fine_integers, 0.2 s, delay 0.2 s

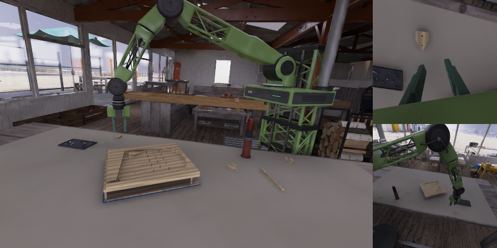R 943 -157 56, 0 0 -100, -99 11 0, 43. Base. Camera 955 864 379, -35 -90 -26, -94 35 5
94282,-15707,5623,20960,-23397,-41,4321,0,0,0

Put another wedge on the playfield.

94898,-20504,4475,17583,-26088,111,4321,-6,4,-2
